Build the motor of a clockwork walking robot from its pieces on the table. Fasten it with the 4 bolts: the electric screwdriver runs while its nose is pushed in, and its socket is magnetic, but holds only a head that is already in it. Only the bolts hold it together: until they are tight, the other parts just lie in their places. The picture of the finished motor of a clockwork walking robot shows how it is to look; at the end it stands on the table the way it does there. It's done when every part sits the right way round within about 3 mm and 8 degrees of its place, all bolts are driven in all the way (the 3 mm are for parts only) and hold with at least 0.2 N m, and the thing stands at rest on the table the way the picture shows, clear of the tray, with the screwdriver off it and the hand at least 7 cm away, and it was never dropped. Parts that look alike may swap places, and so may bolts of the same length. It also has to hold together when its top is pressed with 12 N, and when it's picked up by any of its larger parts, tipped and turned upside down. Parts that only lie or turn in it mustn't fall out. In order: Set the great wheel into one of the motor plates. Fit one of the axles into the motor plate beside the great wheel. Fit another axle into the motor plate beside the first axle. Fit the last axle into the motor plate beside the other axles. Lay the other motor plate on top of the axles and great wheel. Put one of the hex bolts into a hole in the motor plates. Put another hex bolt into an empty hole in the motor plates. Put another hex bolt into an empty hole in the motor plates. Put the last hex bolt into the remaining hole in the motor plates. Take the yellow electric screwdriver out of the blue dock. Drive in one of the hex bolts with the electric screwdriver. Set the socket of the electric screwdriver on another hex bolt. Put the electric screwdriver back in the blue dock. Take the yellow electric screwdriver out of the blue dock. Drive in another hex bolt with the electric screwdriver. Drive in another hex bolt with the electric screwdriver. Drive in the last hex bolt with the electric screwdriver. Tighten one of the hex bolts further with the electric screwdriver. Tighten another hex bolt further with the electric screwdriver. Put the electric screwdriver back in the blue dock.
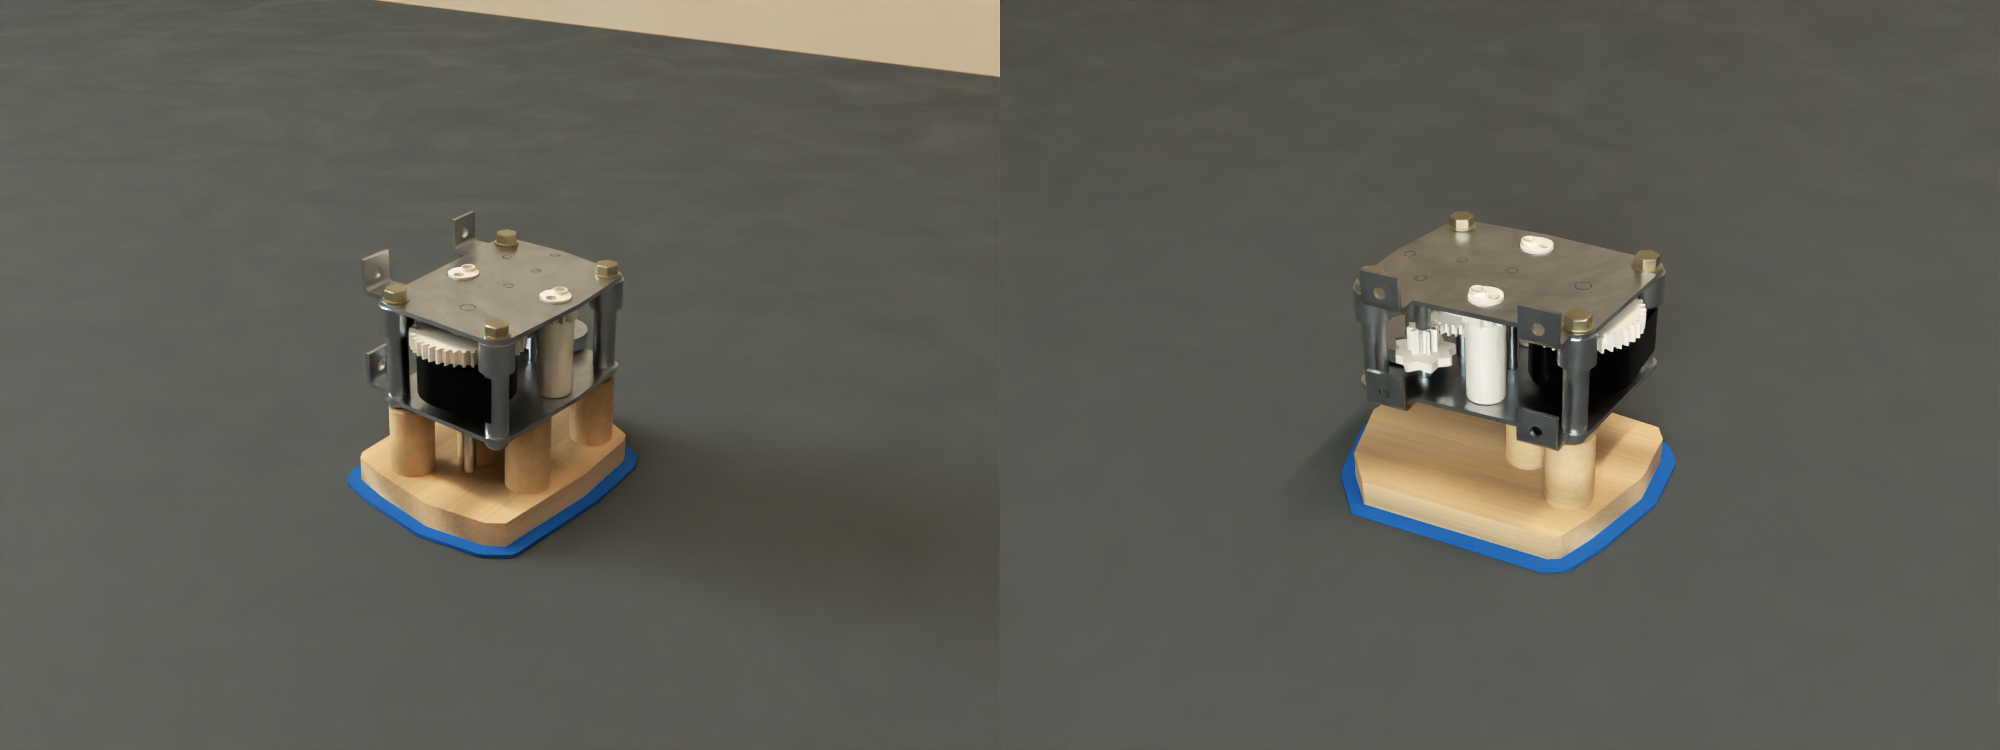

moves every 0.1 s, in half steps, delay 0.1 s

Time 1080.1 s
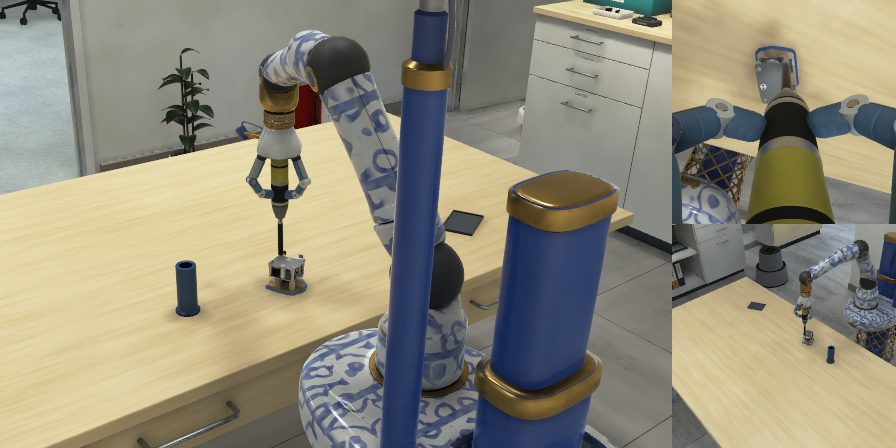C525 R479670639501600501588499548029t500479632i522512632m482510632e505585564

hold
hold
hold
hold
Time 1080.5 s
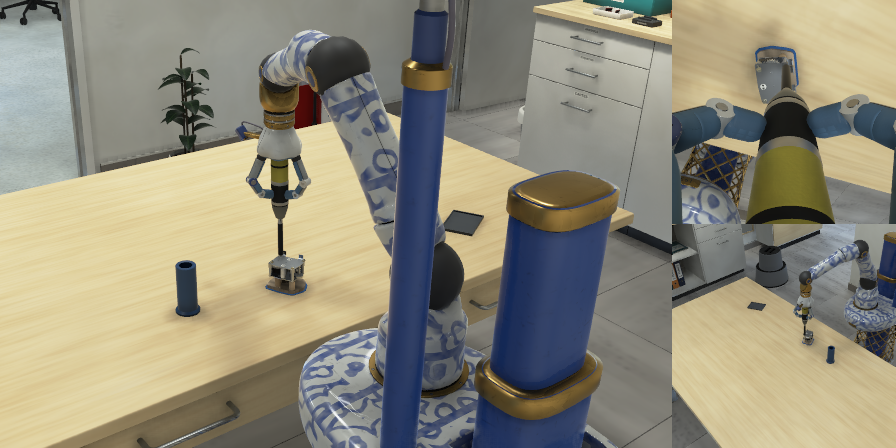C525 R479670639501600501588499548029t500479632i522512632m482510632e506585564

hold
hold
hold
hold
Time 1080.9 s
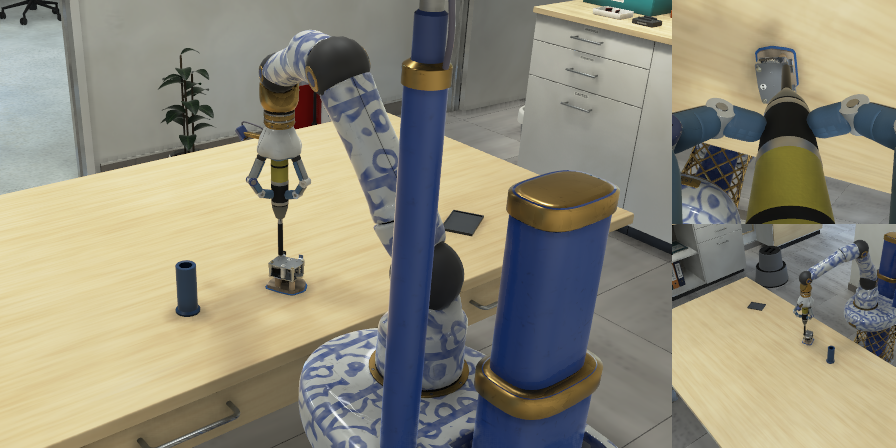C525 R479670639501600501588499548029t500479632i522512632m482510632e506585564

hold
hold
hold
hold
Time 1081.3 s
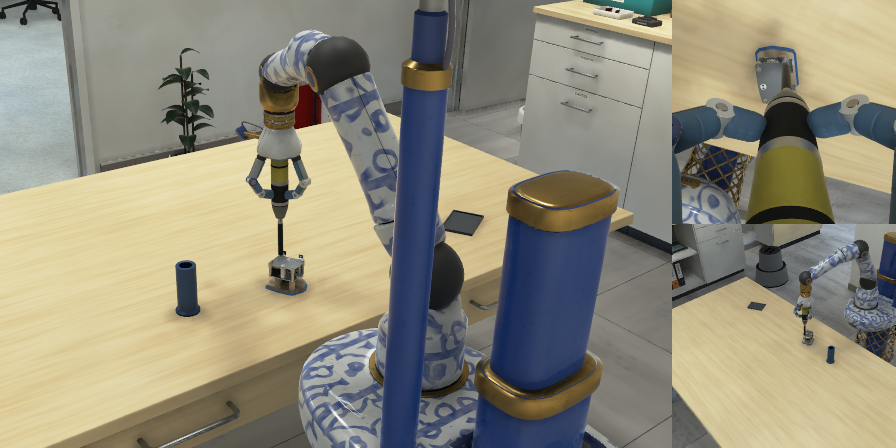C525 R479670639501600501588499548029t500479632i522512632m482510632e506585564

hold
hold
hold
hold
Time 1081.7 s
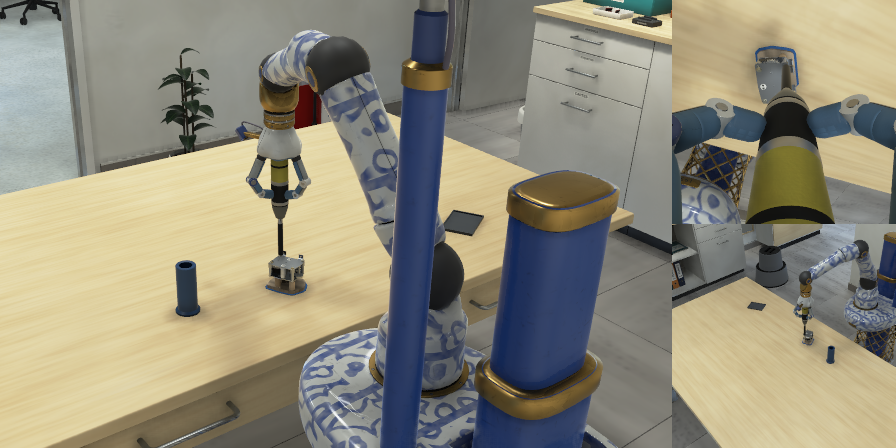C525 R479670639501600501588499548029t500479632i522512632m482510632e506585564

hold
hold
Rt500514491
hold
